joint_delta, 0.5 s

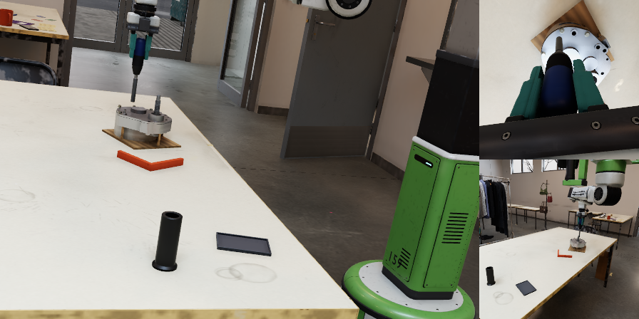R joints 28 91 103 66 83 78 1, 727 -534 252, 0 1 -100, -100 6 0, 34. Torso joints 499. Base. Camera 1125 1524 553, -34 -90 -27, -94 31 17

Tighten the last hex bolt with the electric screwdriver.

R456507500528499499517466 B500500500
